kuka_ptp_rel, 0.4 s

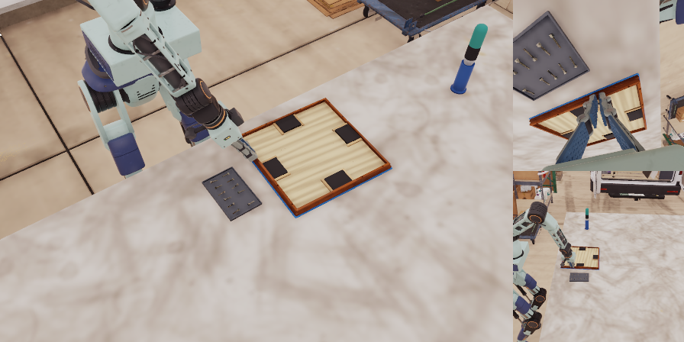R joints 35 47 36 128 14 9 -98, 427 111 42, 11 45 -89, -97 25 0, 6. Torso joints 354. Base. Camera 1208 -375 1099, -53 34 -78, 56 83 -1

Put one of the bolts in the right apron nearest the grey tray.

PTP_REL {A1 -0.35, A2 0.82, A3 -0.29, A4 -0.28, A5 -0.21, A6 -0.55, A7 -0.04}
GRIP(4.4)
